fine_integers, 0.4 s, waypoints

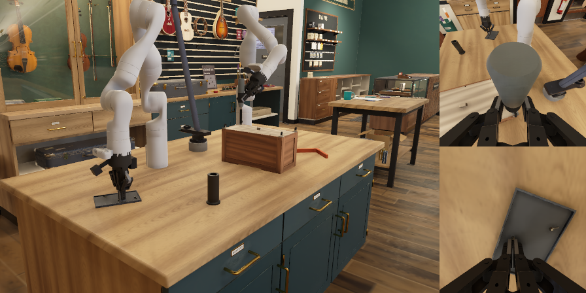R 282 -675 28, 1 -2 -100, -99 13 -1, 2. L 244 59 293, -20 -73 -65, -97 26 0, 30. Camera 1226 -1304 464, -62 75 -24, 77 64 1
28157,-67536,2814,20738,-23554,277,160,24379,5926,29341,14472,-18879,6584,2999

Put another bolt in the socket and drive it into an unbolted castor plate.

28176,-67461,2635,20780,-23490,204,2,24312,5880,29118,14510,-18960,6621,0
